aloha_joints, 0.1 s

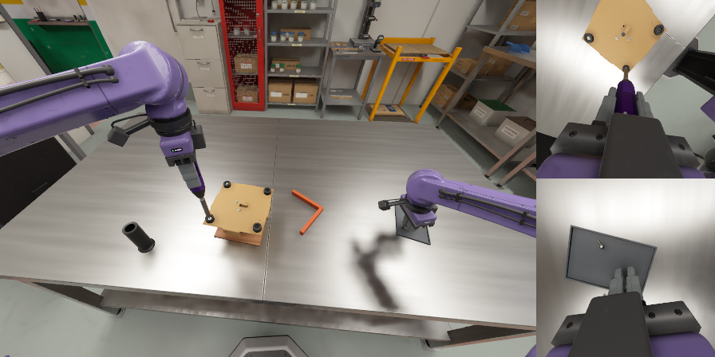R joints 144 70 16 106 -71 -87 145, 451 -485 19, 0 -31 -95, -100 1 -1, 9. L joints 134 40 71 101 -18 -117 19, 456 152 274, 0 0 -100, -97 -25 0, 34. Torso joints 625. Base. Head -3 45. Camera 132 -4 583, 71 -3 -71, -5 -100 0
[2.333, 0.706, 1.235, 1.757, -0.307, -2.034, 0.339, 0.36, 2.514, 1.214, 0.280, 1.859, -1.238, -1.519, 2.539, 0.10, 0.625, 0.000, 0.000, 0.000, -0.046, 0.786]

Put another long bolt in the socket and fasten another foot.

[2.332, 0.709, 1.233, 1.764, -0.311, -2.030, 0.339, 0.25, 2.514, 1.215, 0.279, 1.859, -1.240, -1.519, 2.539, 0.10, 0.625, 0.000, 0.000, 0.000, -0.049, 0.786]
